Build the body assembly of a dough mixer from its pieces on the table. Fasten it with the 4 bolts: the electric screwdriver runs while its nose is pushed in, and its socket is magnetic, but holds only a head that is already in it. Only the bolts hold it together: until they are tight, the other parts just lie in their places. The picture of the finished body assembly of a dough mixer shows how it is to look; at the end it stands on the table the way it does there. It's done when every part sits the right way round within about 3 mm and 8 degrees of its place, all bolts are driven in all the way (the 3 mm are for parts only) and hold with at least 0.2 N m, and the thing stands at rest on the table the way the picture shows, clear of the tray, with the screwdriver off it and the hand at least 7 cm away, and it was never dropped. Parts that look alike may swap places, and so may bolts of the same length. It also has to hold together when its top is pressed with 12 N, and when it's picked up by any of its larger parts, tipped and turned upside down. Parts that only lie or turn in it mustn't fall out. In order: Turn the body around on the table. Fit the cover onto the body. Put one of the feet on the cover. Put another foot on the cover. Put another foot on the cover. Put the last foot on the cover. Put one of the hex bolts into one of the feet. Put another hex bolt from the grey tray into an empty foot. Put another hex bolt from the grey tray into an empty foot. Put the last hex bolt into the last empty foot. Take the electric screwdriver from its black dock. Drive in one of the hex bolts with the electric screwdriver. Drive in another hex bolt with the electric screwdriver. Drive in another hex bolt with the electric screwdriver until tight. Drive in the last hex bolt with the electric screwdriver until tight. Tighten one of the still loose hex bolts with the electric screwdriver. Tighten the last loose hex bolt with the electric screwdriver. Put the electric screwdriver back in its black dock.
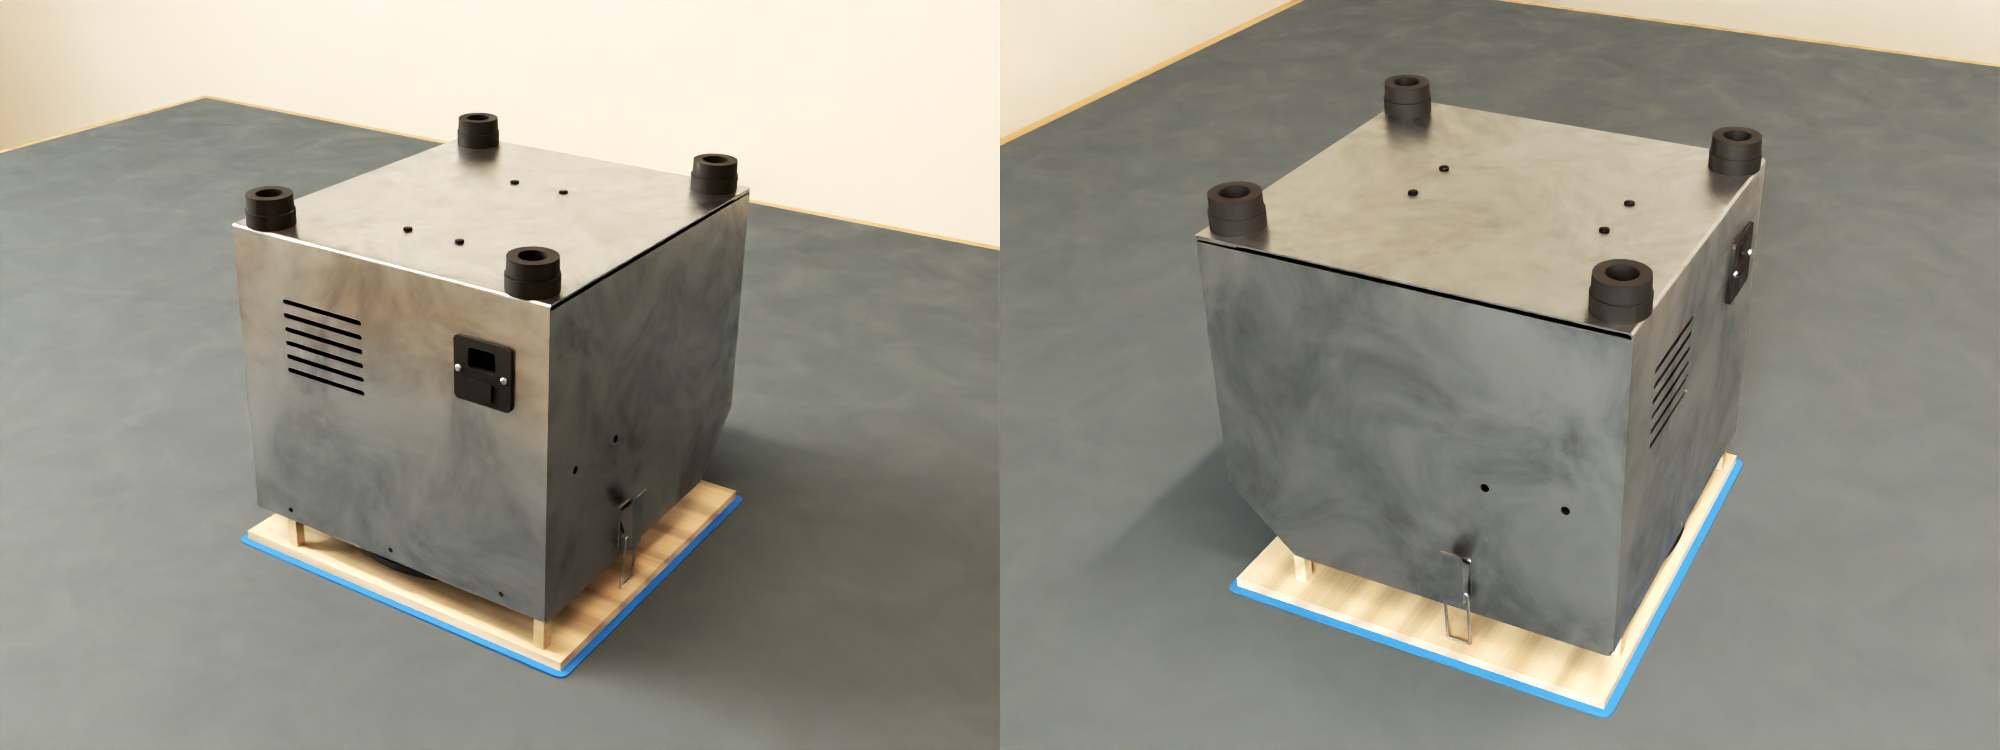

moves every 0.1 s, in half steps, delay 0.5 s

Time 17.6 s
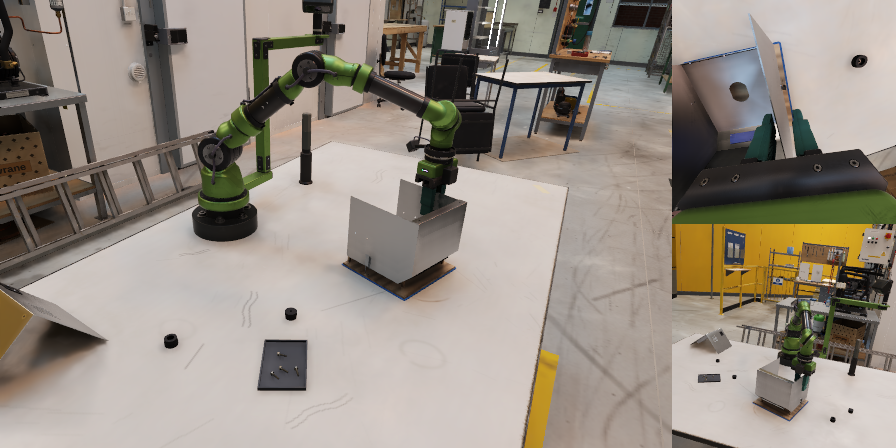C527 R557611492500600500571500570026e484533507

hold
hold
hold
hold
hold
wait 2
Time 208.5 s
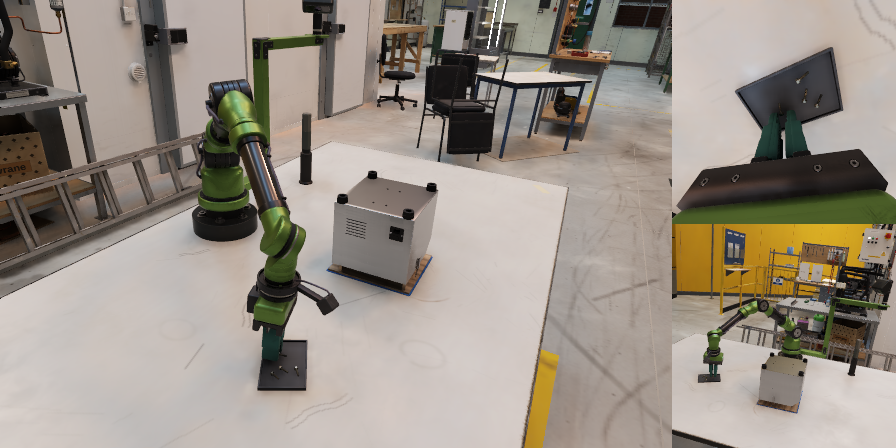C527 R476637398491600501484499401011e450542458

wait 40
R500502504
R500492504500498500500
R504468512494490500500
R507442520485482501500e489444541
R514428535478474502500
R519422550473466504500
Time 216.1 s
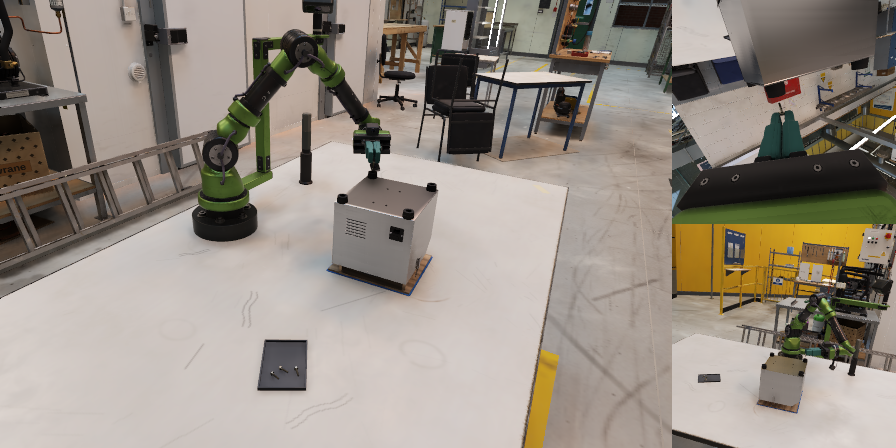C527 R522581506501506400600498501006e475525532

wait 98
R500502500
R500506500
R500512500
R498516499
R500514500
R500512500
R500508500
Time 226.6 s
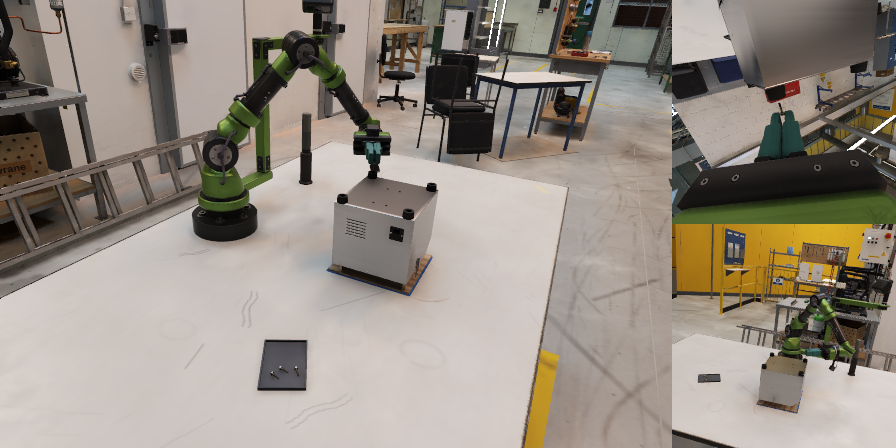C527 R523582506501506400600498501006e475525532

R500506500
hold
hold
hold
hold
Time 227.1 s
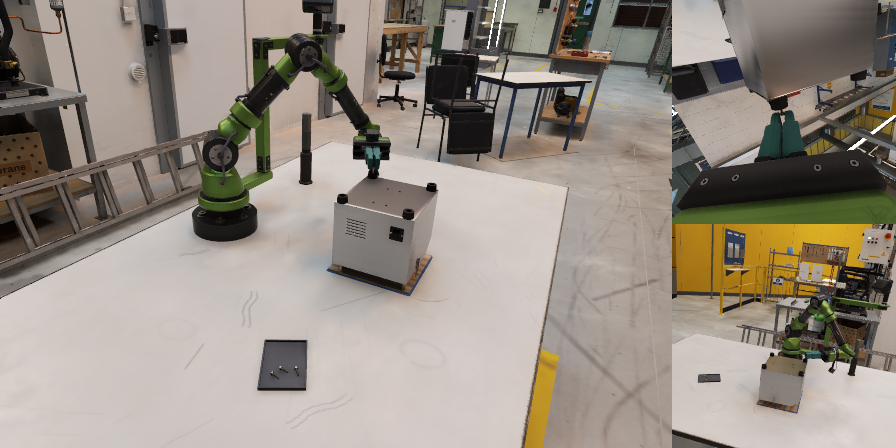C527 R522586506501506400600498501006e477527532

hold
hold
R500502500
R501502503
hold
R500500500500500500514
R500500500500500500506
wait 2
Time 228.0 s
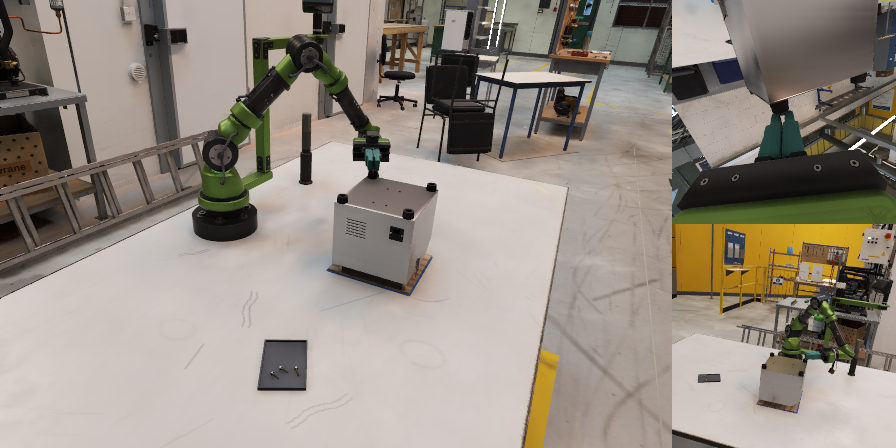C527 R522586506501506400600498501006e478527532

hold
hold
hold
hold
hold
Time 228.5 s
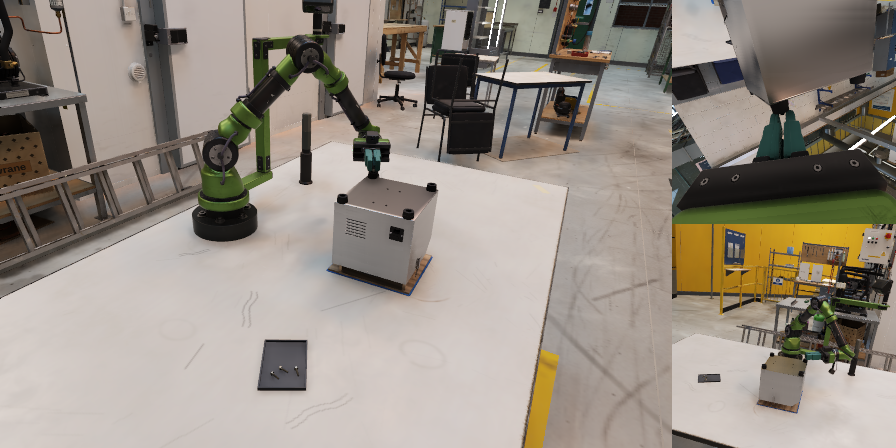C527 R523586507501506400600498501020e478527532

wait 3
R500496500
R499490502
R499478513
R500468523
R498470527
R498476523
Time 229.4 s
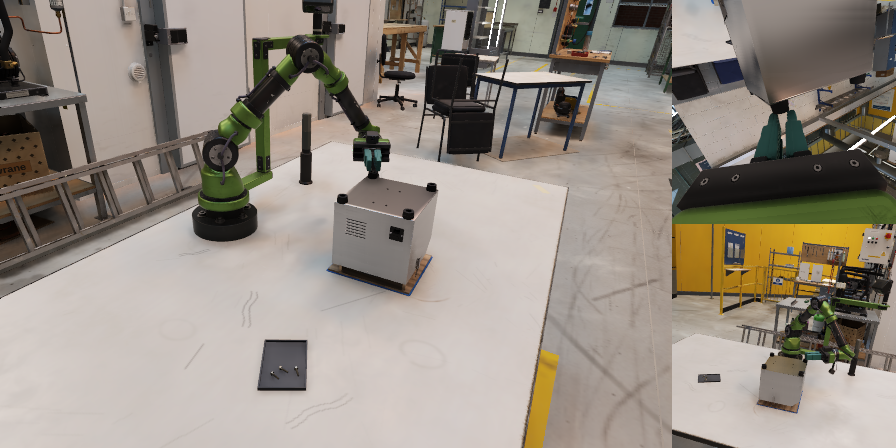C527 R523586507501506400600498501012e478527532

R499488513
hold
hold
hold
hold
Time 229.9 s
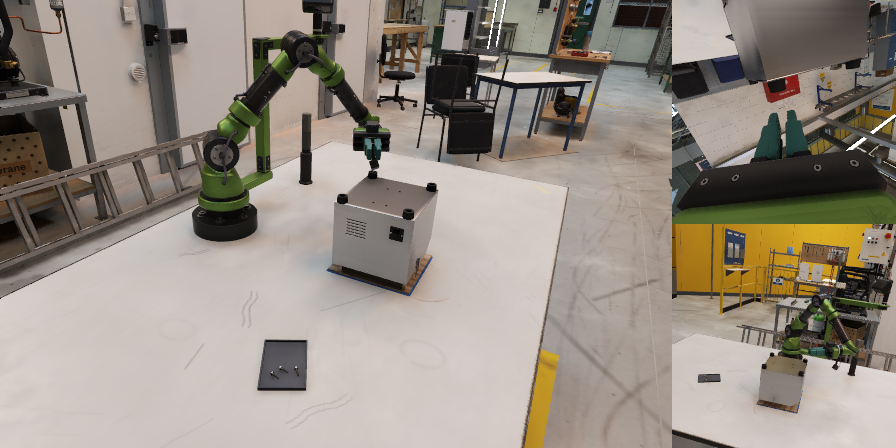C527 R522579512501507400600498501012e474525536

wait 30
R500498500
R495496496503500497500
R485492488508502490500
R469492469514506480500
R454494446522508470500
R447500426529512464500
R444506416531514463500
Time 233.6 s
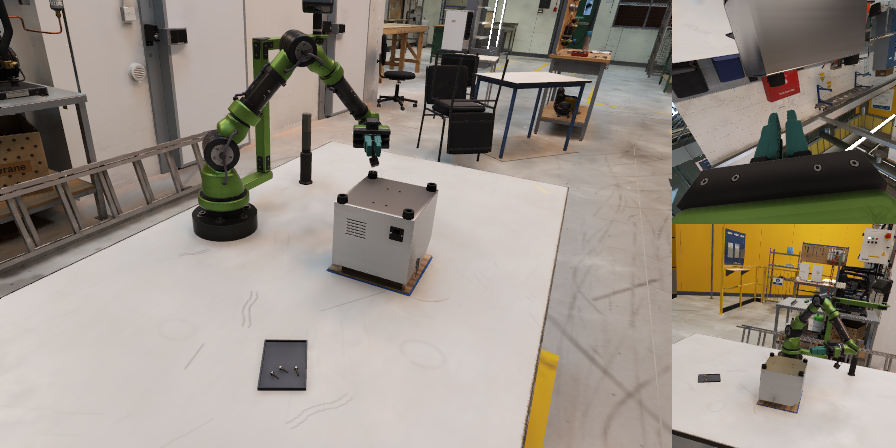C527 R522579512501507400600498501012e473525536

R446512413530518462500
R447516411530520462500
R449520410530522462500
R451524410531524463500
R451526410531526465500
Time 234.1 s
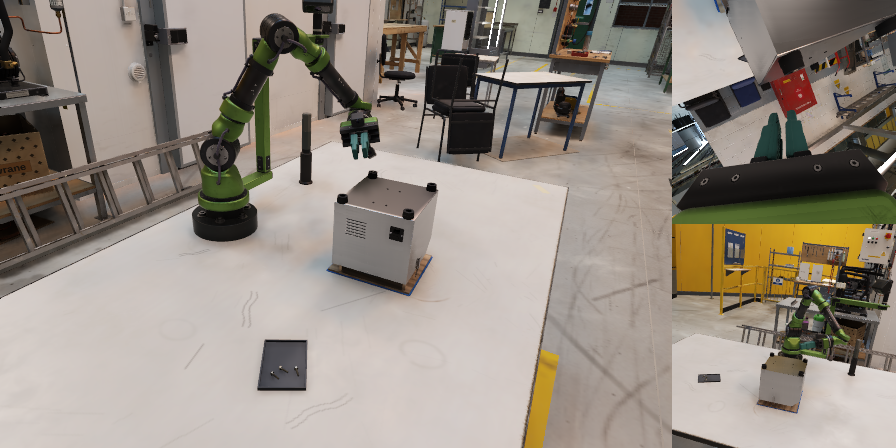C527 R510578497497528404595472489012e459514520

R453528411528526466500
R457528411527528470500
R460528409529530470500
R462530410528532472500
R464532411527532474500
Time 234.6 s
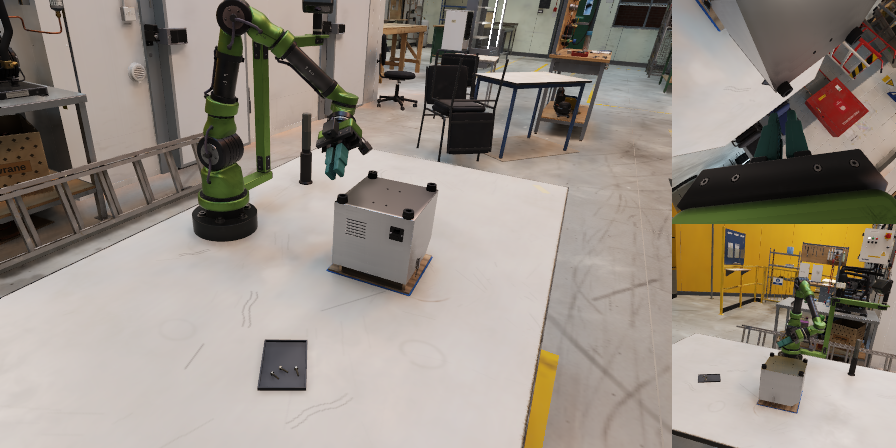C527 R496584472492555417575449459012e437508517

R465534412526534476500
R466536410526536478500
R468540411525538480500
R469542413524538482500
R471542414524540483500
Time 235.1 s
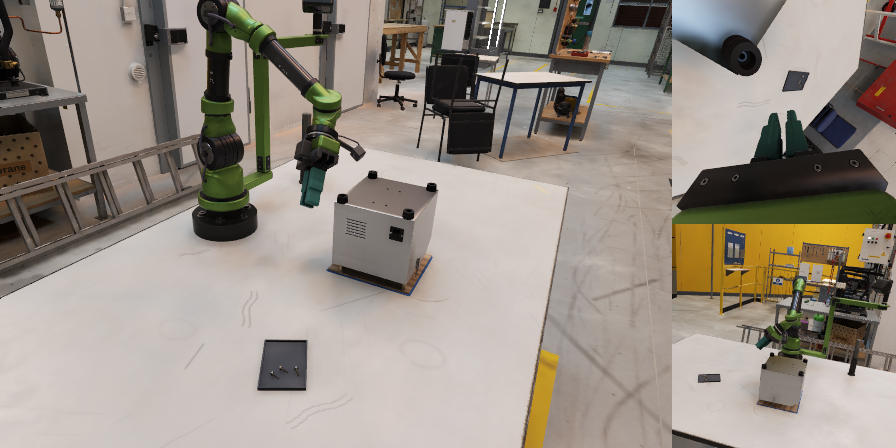C527 R485592448489577437544447427012e433507515

R476544413525540486500
R479548415524540488500
R483550416523542490500
R487554418524542492500e521568395
R492560420524542494500
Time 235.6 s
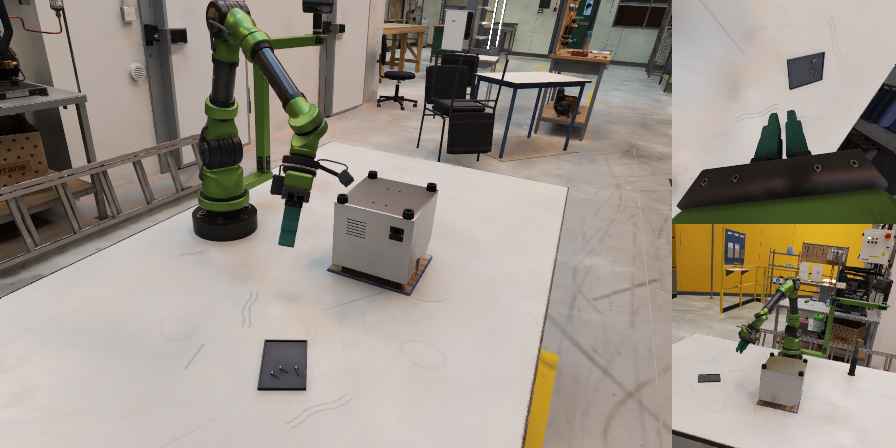C527 R477603424486591462504462408012e442511498

R496564426523542496500
R502566434520540497500
R505562448517534500500
R508554462515528501500
R509540476510520502500
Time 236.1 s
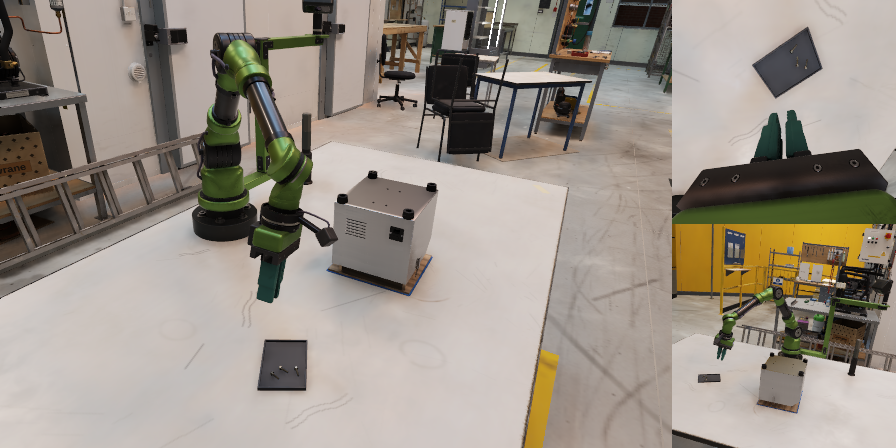C527 R472617402485598490465486408012e450528470

R507526488506512502500
R504512495
hold
hold
hold
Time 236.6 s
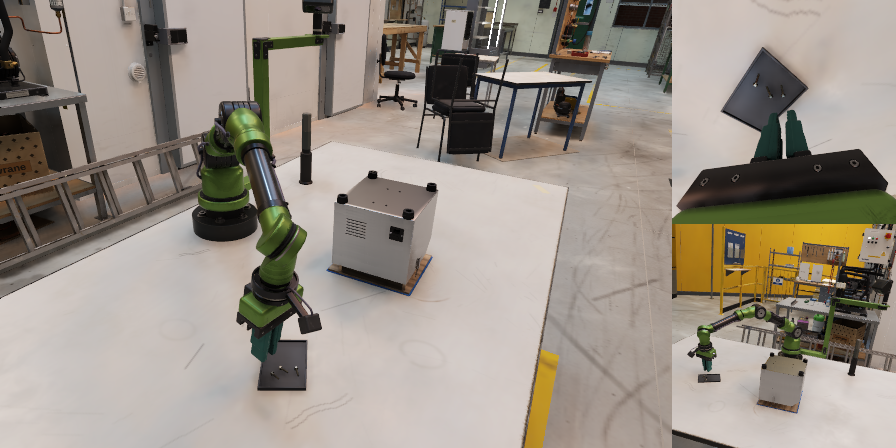C527 R474632389485598511439500421012e455554453

hold
hold
hold
hold
hold
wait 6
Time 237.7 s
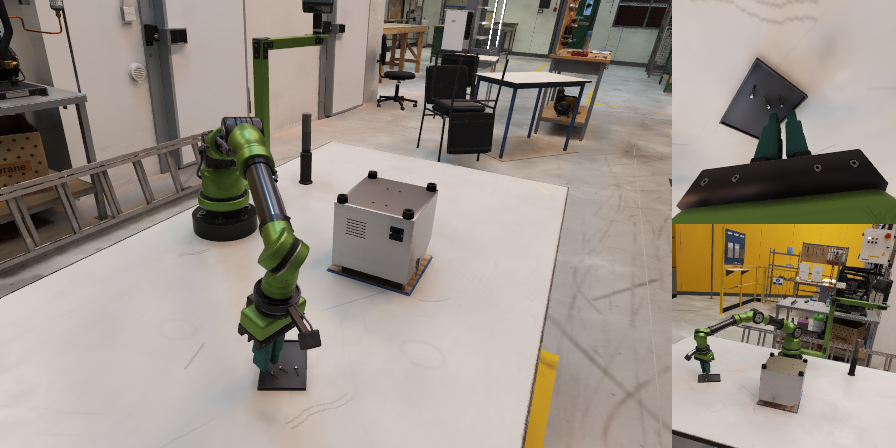C527 R474634389485598512437500422012e455557452

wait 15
R501502498496500499500
R501506496489498496500
R502508494481496495500
R504510495474496494500
R505512498477496493500
R503512499487498495500
R500510500494500498500
R500508500
R500508500
hold
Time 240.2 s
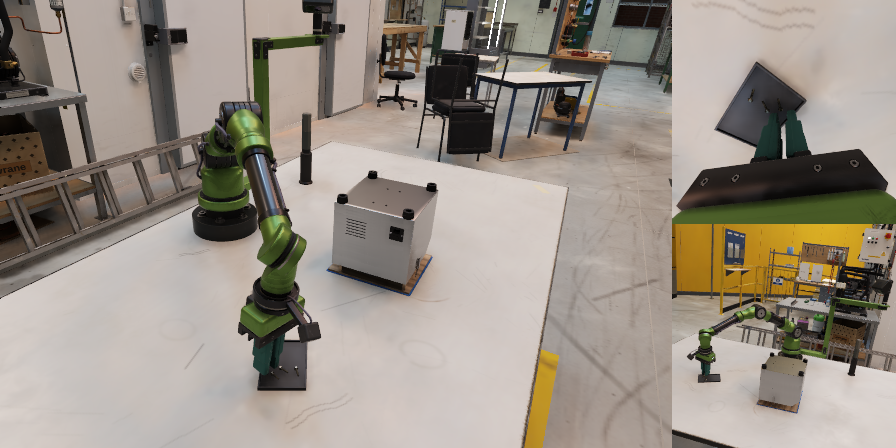C527 R475636388488599499439492421012e454549455

R500508500502500501488
hold
hold
hold
hold
hold
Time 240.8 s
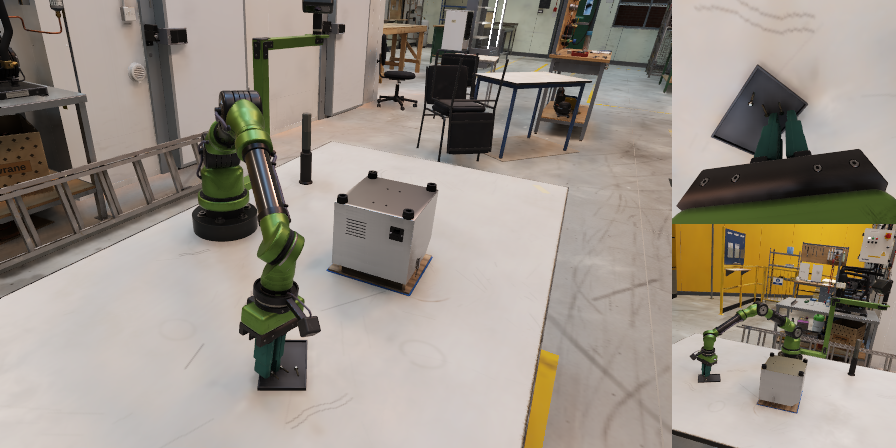C527 R475637388490599493439488421012e454546457

hold
hold
hold
hold
hold
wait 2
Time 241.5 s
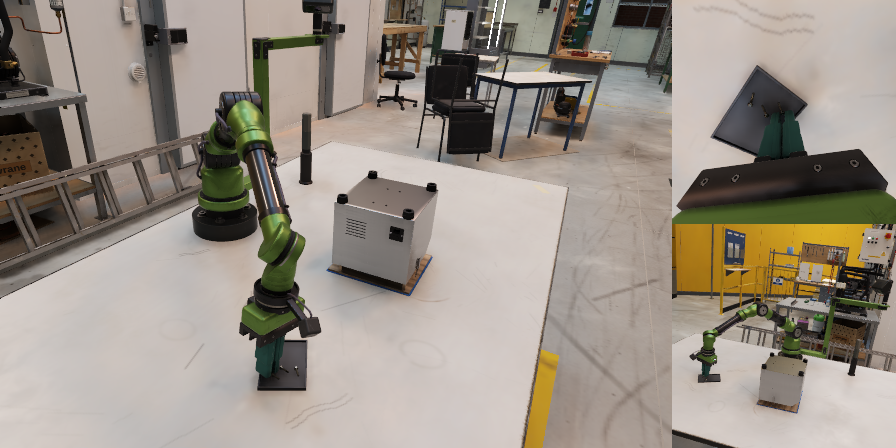C527 R475637387489599493439488421006e454546456

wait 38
R501506503
R501500503500498500500
R500486504498496499500
R498460510495490502500e488464519
R498436521490482505500
R499420536485474505500
R502414550482466508500
R506418562480464512500
R509424570482464512500
R514428576482466514500
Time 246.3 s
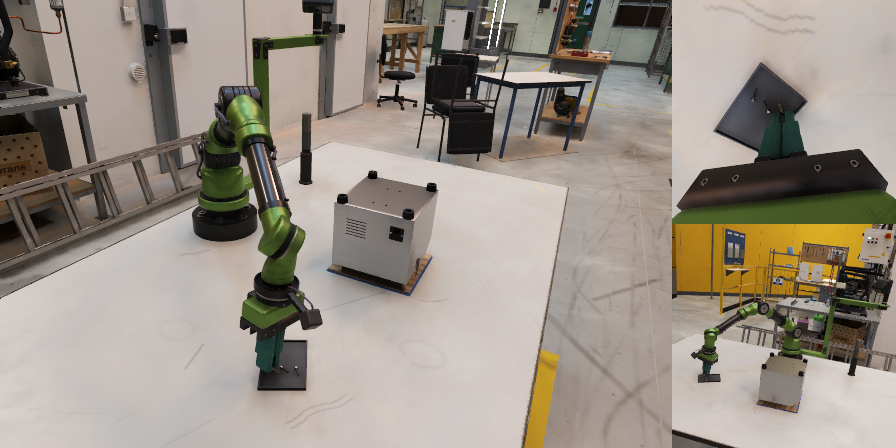C527 R475632389489599489444485419006e452539461

R518432580481466516500
R524438582480466518500
R527440581482466519500
R530442582481468521500
R534446584481468523500
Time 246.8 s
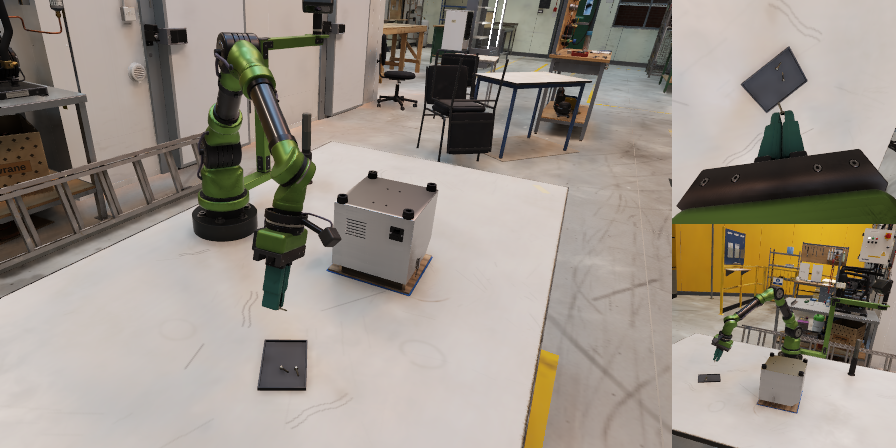C527 R476610404488594468473466410006e449518485

R541450582480468524500
R547454583480470524500
R552458582482472525500
R554462581481472527500
R560466579480472529500
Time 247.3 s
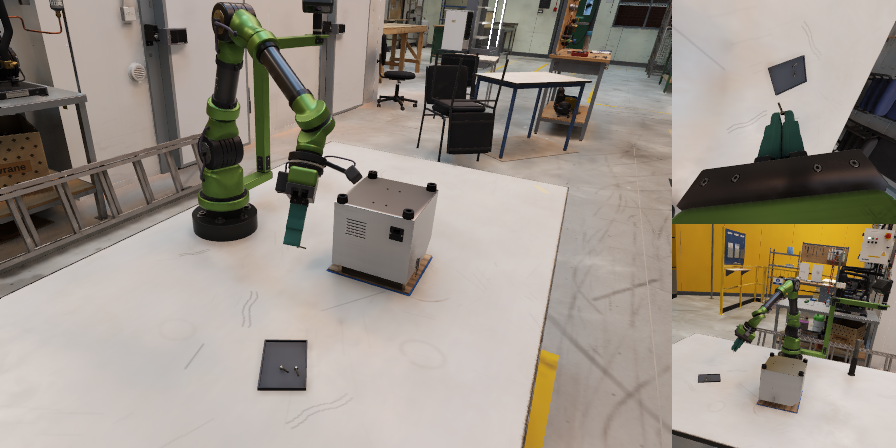C527 R483593427486584447509448415006e441509507

R565470576480474531500
R569474576480474531500
R574478576479476533500
R577480573481478533500e574522498
R578484569480480535500
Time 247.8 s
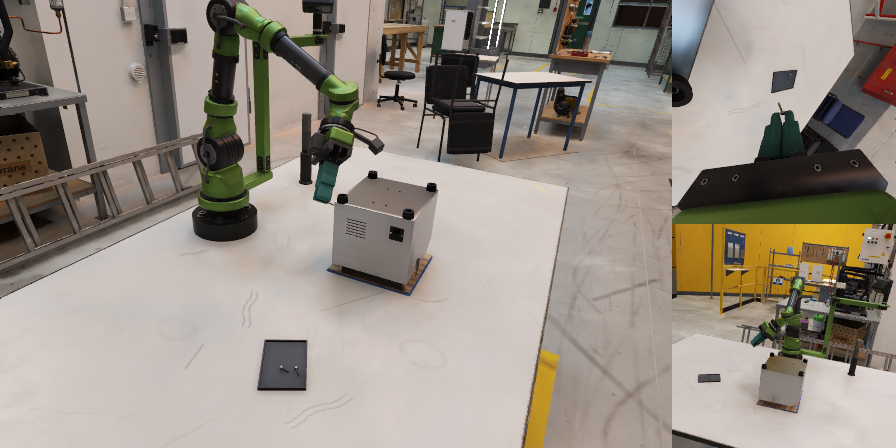C527 R495583447485571431541441431006e439508513

R582490564480480535500
R587496559479480537500
R589502554479482537500
R590506550477484538500
R592512546477486538500
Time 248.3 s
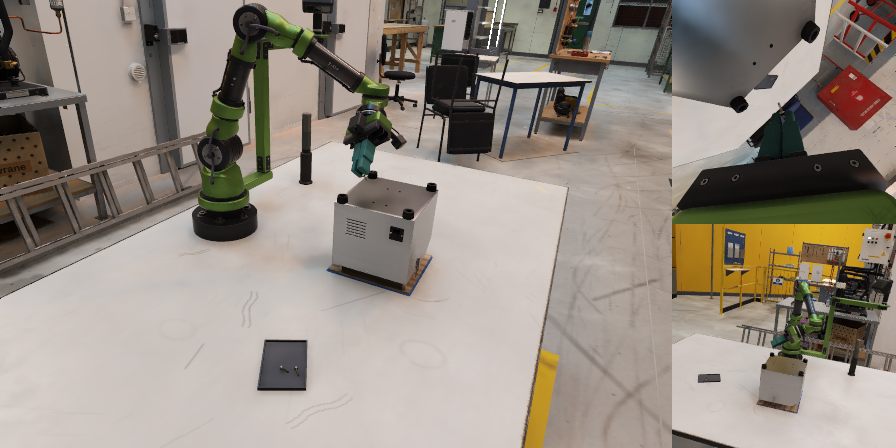C527 R516575469485550415574449457006e457513514

R587518542479488537500
R573526533483490532500
R556528522485492527500
R534524511489496517500
R518516505494498510500
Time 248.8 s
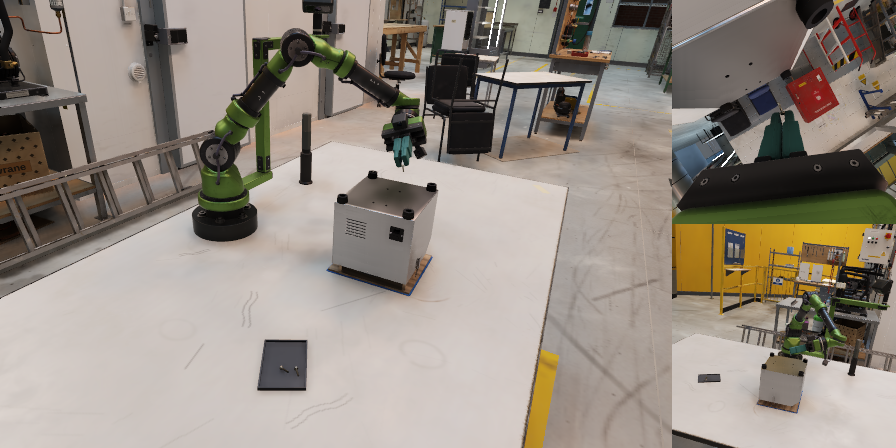C527 R540575484486527405594472479006e481529525

hold
R503502499
hold
hold
hold
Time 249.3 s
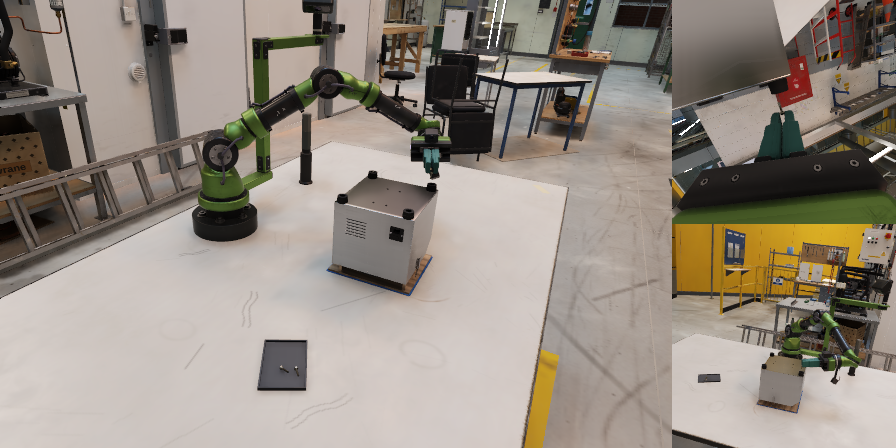C527 R555581491488510401599493487006e492545534

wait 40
R500502500
R500506500
R503512499
R501516498
R500514500
R499510502
R500508500
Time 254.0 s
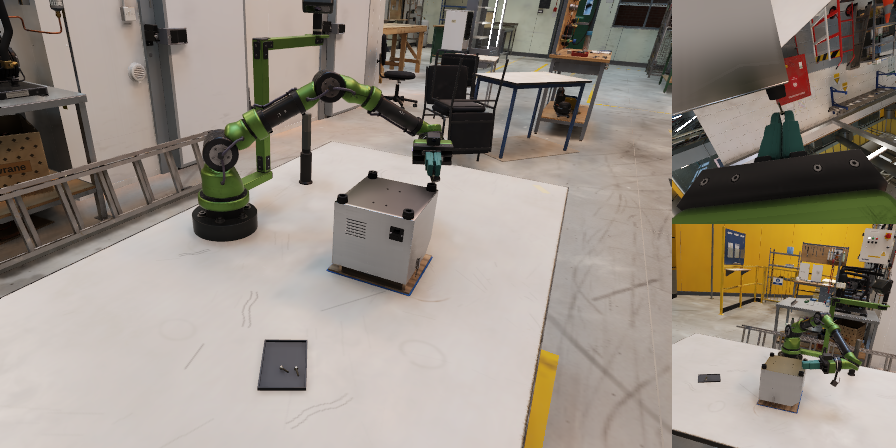C527 R556582491488510401599494487006e492545534

R500506500
hold
hold
hold
hold
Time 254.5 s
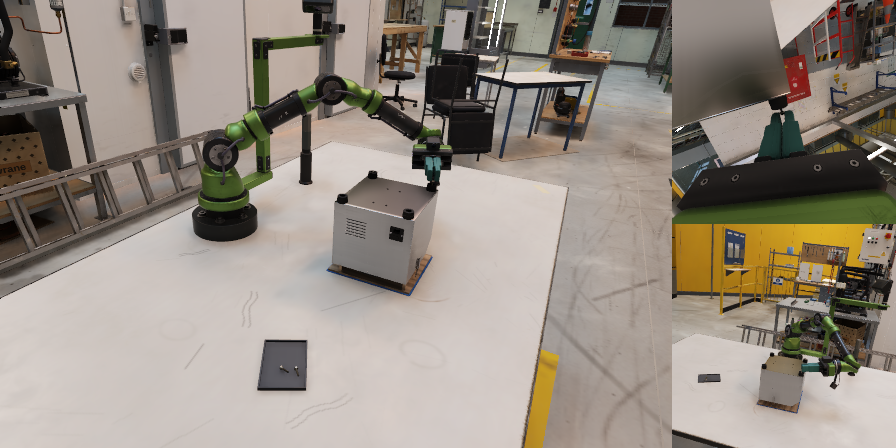C527 R556585491488510401599494487006e493547534

hold
hold
R500502500
R500502500500500500514
R500502500500500500506
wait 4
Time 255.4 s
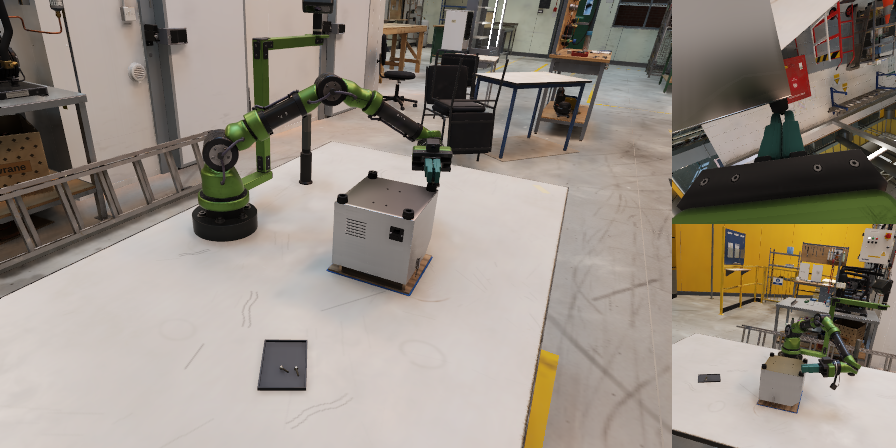C527 R556586491488510401599494487006e493547534

hold
hold
hold
hold
hold
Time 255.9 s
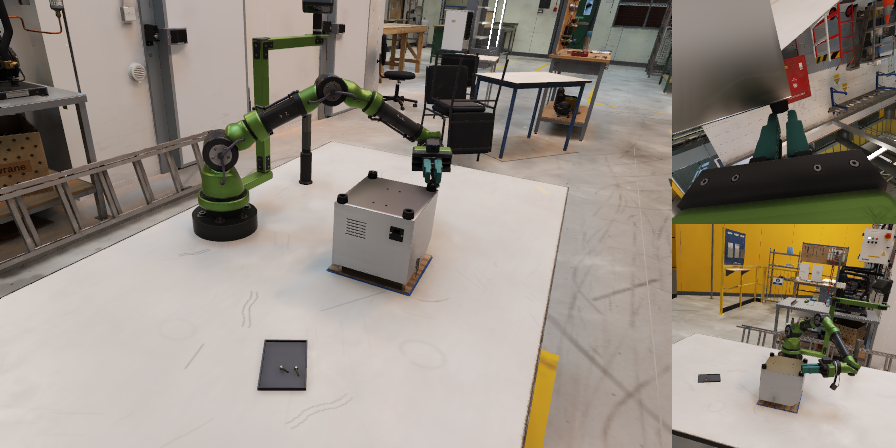C527 R556586491488510401599494487012e494547534

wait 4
R500496500
R500488504
R501476513
R502468522
R503470525
R502478522
R501490513
hold
R500500500
